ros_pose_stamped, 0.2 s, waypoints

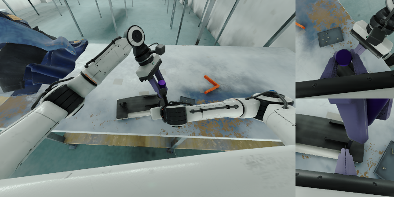R 423 -100 33, 57 5 -82, 9 -100 0, 0. L 443 -115 162, -27 -45 -85, -85 53 -1, 37. Base. Head -6 54. Camera 142 -7 533, 59 -6 -81, -10 -99 0
right_pose: {position: {x: 0.4227, y: -0.0996, z: 0.0331}, orientation: {x: -0.953, y: -0.042, z: -0.299, w: 0.013}}
right_gripper: {position: 0.0000}
left_pose: {position: {x: 0.4427, y: -0.1147, z: 0.1625}, orientation: {x: 0.466, y: -0.841, z: 0.136, w: 0.237}}
left_gripper: {position: 0.0368}
base: {forward: 0.0000, left: 0.0000, turn_left: 0.000}
head: {pan: -0.105, tilt: 0.942}

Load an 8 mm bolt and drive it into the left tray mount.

right_pose: {position: {x: 0.4235, y: -0.0985, z: 0.0345}, orientation: {x: -0.952, y: -0.044, z: -0.302, w: 0.016}}
left_pose: {position: {x: 0.4424, y: -0.1138, z: 0.1541}, orientation: {x: 0.469, y: -0.844, z: 0.127, w: 0.227}}
left_gripper: {position: 0.0269}
